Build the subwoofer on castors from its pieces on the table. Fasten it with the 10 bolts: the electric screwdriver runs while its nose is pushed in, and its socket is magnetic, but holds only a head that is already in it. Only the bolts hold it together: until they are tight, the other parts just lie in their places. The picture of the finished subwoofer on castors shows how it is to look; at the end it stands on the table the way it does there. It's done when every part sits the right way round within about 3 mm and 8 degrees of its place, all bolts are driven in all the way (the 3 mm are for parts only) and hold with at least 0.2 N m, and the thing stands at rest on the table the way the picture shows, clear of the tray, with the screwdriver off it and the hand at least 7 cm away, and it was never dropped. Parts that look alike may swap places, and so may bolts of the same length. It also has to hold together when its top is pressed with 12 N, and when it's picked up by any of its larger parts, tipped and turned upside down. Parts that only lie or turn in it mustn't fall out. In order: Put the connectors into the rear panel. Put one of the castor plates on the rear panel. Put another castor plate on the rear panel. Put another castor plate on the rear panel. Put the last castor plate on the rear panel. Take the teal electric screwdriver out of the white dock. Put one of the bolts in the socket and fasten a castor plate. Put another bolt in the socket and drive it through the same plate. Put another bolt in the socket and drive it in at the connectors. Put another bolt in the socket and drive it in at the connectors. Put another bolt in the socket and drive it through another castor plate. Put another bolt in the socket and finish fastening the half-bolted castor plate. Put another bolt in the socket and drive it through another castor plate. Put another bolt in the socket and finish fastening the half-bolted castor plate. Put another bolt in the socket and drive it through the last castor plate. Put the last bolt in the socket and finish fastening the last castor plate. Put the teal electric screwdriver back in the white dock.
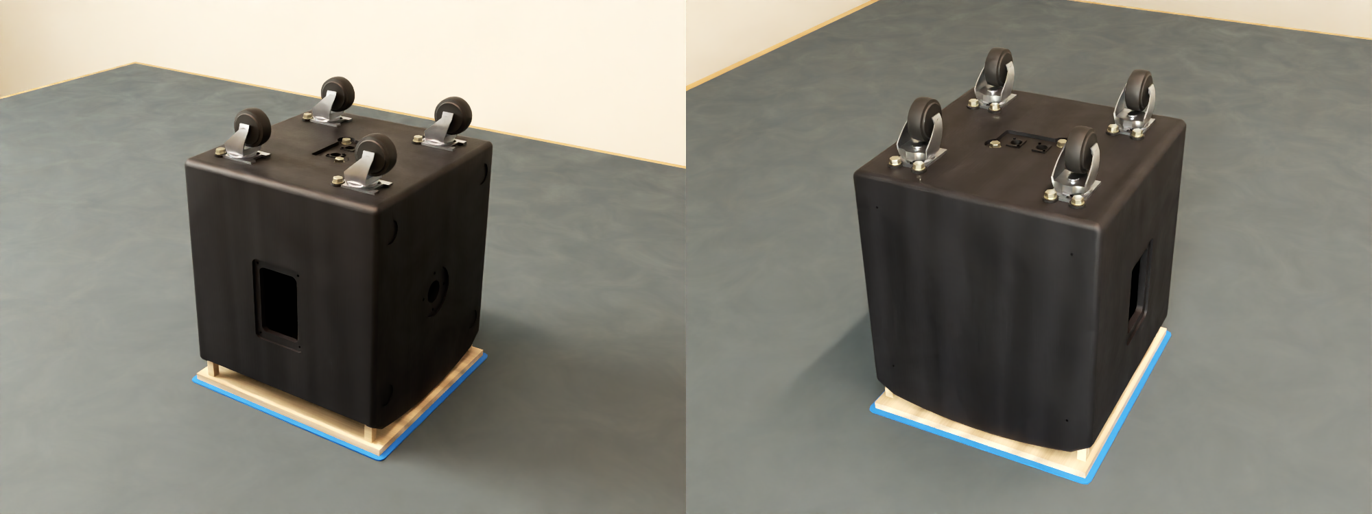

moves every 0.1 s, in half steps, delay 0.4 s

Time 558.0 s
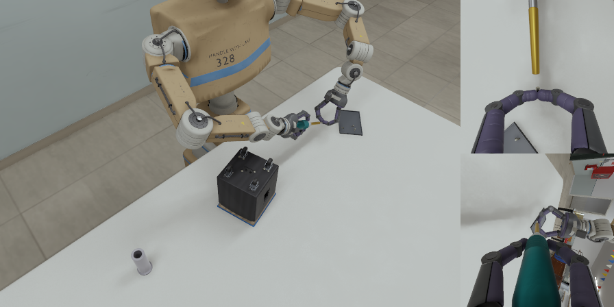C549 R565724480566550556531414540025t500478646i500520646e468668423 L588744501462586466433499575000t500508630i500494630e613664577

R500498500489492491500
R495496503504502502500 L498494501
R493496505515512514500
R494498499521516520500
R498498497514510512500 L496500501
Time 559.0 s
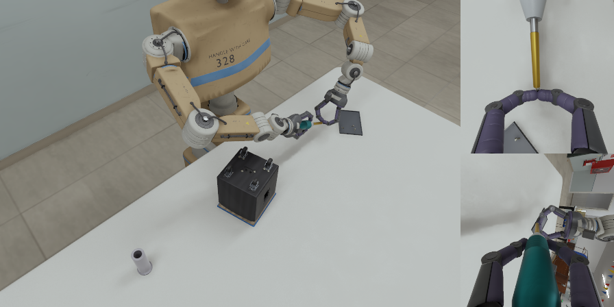C549 R568727483566550556536413535025t500478646i500520646e472671426 L588744502462586466433499575000t500508630i500494630e613664577

R502494499516512513500e507498503
R498492504521516520500 L497498500
R493494505514510512500
R496500501498498497500 L496496501
R498502497482488485500
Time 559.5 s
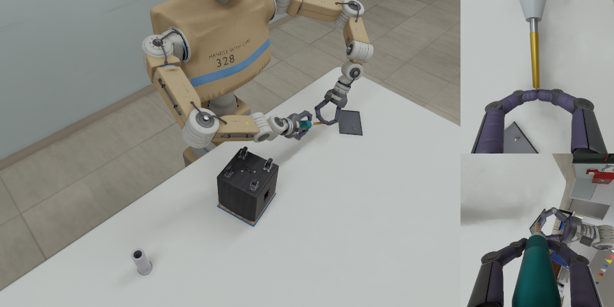C549 R568727482566549556528414543025t500478646i500520646e472670426 L588743502462586466433499575000t500508630i500494630e613664577

R500494500477484482500
R500490503486490488500
R500494503503502500500 Lt500494497
R497500500516512513500
R497498500519516516500
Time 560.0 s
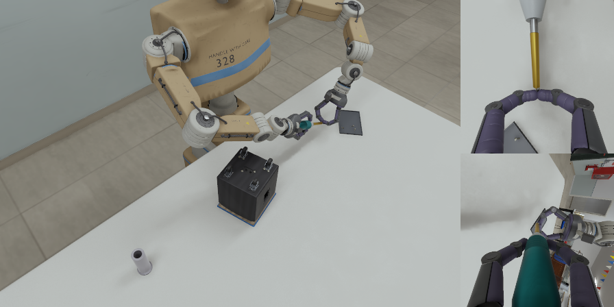C549 R568727483566550556528414542025t500478646i500520646e472670426 L588744502462586467433499574000t500508630i500494630e613665577

R498496501515514514500
hold
hold
L498496501
hold
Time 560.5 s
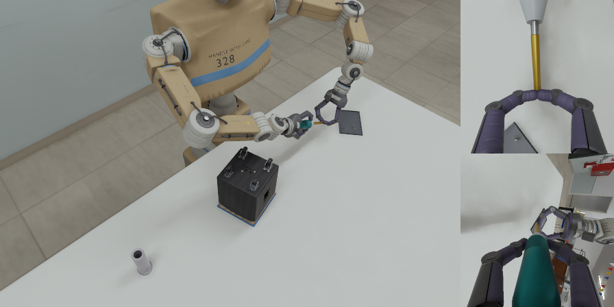C549 R568727483566550556535413535025t500478646i500520646e472671426 L588743501462586466433499575000t500507630i500494631e613665577

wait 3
L496498501t500497498i500506496
Lt500499500i500501500
Lt500502500i500498500
L498498501t500504500i500496500
Lt500509500i500490500
Lt500507500i500491500
Li500494500
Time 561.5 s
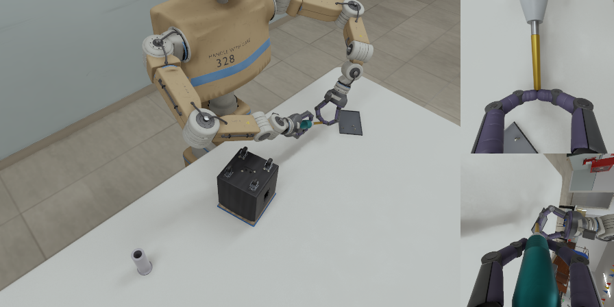C549 R568727483566550556537413533025t500478646i500520646e472671426 L588743502462586466433499574000t500507630i500494631e613665577

Li500498500
hold
hold
hold
hold
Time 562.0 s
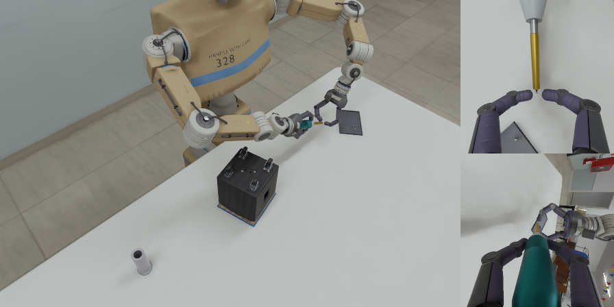C549 R568727483566550556537413533025t500478646i500520646e472671426 L588744502462586466433499575014t500515630i500485631e613665577

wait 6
R491492494
R481486487
R473476479
R470468475497498500500t500527488
R465456471490494502500 L500496500502504496500
R455440463479490505500e475424471 L507496500504514492500
R447426456472488505500 L517498500508536487500
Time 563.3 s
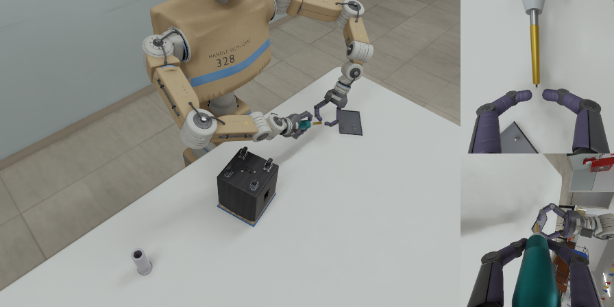C549 R566726481566550556537413533025t500478646i500520646e470670425 L588744502462586466433499575015t500516630i500485631e613665577

R445420453469486507500 L532498500511566478500
R449424458471484508500 L542496500510588469500t500499500i500501500
R450430464474484508500 L547494501508600465500e474448389
R451432468476484507500e477418502 L550496502502606467500t500498500i500503499
R451430468476484507500 L556500503498610470500t500496498i500505497
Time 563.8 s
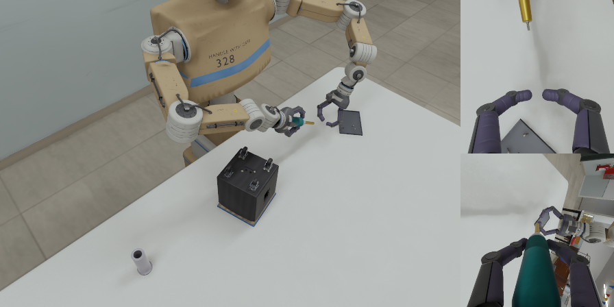C549 R555712471561560551537421549025t500478646i500520646e462656418 L591744502462590477449500586015t500516630i500485631e613663572

R453430467474484508500 L559506505496610476500t500496498i500507497
R452428463472482509500 L568514506494610485500t500500501i500499501
R447426459474480511500 L571518507496606491500
R445426456472478512500 L568520506497602495500
R442432452472478512500 L557520504498596497500t500501500
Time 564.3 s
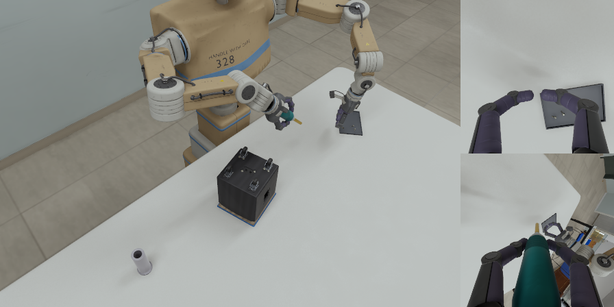C549 R543695461551574543532437570025t500478646i500520646e455634416 L605745503482598506538501593008t500513629i500488629e608652549

R441440451473478514500e483434529 L544520503498588497500e479530473
R435450445473476514500 L529520504499580498500
R429460444476476514500 L515520507499566498500e491526491
R422470440476476514500 L506516505500550497500
R423482442476476514500 L500508503500530497500
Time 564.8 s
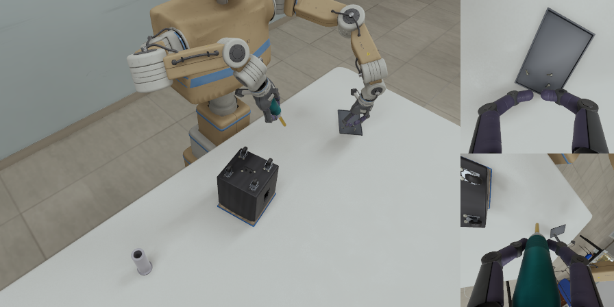C549 R530679450539586533524457587025t500478646i500520646e447616421 L622750505495599512594501534010t500513630i500487631e602651539

R422490440475476517500e486468529 L497502502499518498500
R422492440477476519500e490462534
R422494440478476518500e490464534 L498498504
R423496442481476518500
R432504448484480516500
